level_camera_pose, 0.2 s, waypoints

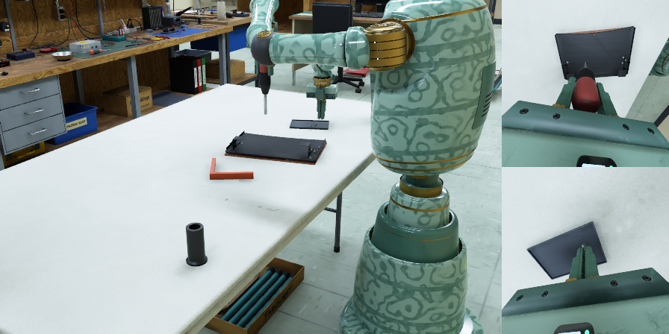R 261 608 1972, 0 100 0, 95 0 -32, 2. L 39 377 1727, 0 100 -1, 81 0 -59, 36. Base. Camera 648, -1 38 92, 100 2 0
R565652743500600500595500468002 L510594682500600499581500441036 B500500500

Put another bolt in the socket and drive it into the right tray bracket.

R565652743499600500595501469000 L510594682500600500581500441026 B500501500
